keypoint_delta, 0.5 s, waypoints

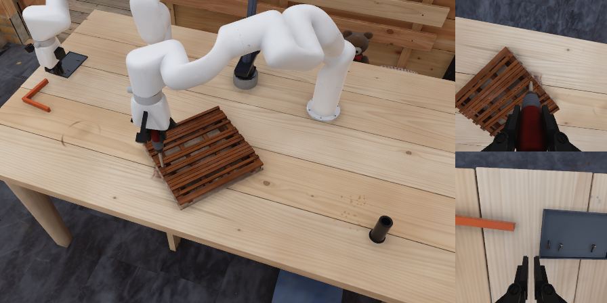R -686 1060 1266, -5 99 9, 32 -7 95, 8. L -218 896 781, -1 100 -2, -99 -1 17, 31. Camera 1122, -1 78 62, 100 1 0

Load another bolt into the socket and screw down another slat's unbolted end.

R505517546464494494470498502 L500499500531500495469500505
